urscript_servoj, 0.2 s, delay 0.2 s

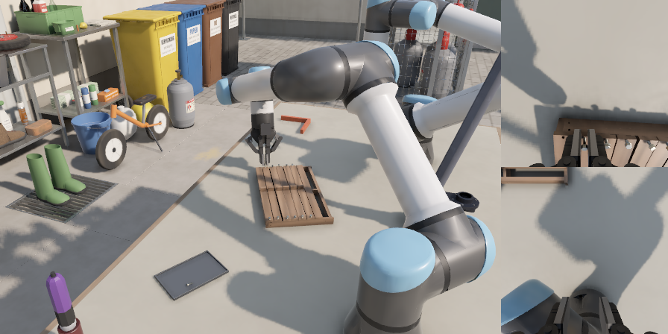R joints -18 -56 131 75 90 -45, 219 -331 1023, -1 0 -100, 45 -89 0, 30. L joints 42 49 60 93 95 164, 517 -145 814, -15 26 -95, -86 -52 0, 6. Camera 72 1046 1454, 34 -82 -47, -93 -38 -2
servoj([-0.3153, -0.9823, 2.2851, 1.3013, 1.5717, -0.7780]) # right
rq_move(165) # right
servoj([0.7355, 0.8544, 1.0555, 1.6218, 1.6590, 2.8603]) # left
rq_move(236) # left

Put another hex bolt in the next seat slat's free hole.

servoj([0.7355, 0.8568, 1.0607, 1.6301, 1.6590, 2.8603]) # left
rq_move(241) # left
